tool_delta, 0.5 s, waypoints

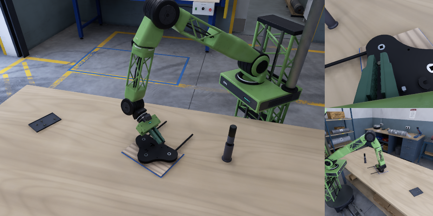R 4 861 906, 62 49 -61, -70 0 -71, 8. Base. Camera 923, 0 59 81, 100 0 0

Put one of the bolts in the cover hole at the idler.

R495498507500506500492 B500500500
